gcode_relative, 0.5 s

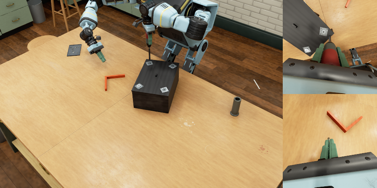R 520 -195 71, 0 71 -70, 91 30 30, 2. L 383 110 277, 1 0 -100, -49 -87 -1, 36. Base. Camera 1449 1183 1210, -50 -55 -67, -70 71 -6

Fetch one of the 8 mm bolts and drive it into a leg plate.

T1 G91 G1 X1.4 Y115.0 Z8.4 A14.6 B10.9 C-6.2 S0.1
T2 G91 G1 X0.1 Y0.0 Z-1.6 A0.0 B0.0 C0.0 S0.9
